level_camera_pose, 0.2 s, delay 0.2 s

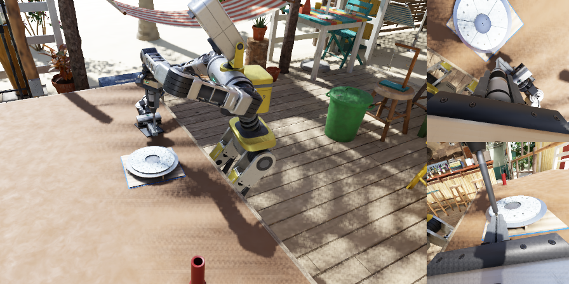R -237 792 1249, 41 12 -90, -91 0 -41, 2. L -233 640 1239, 0 100 0, -81 0 58, 33. Base. Camera 873, 2 55 83, 100 -4 0
R441698562541512410409500459002 L442660560500600500419500558033 B500500500

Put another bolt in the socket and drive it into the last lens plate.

R441698562541512410409500459000 L442662560500600500419500558023
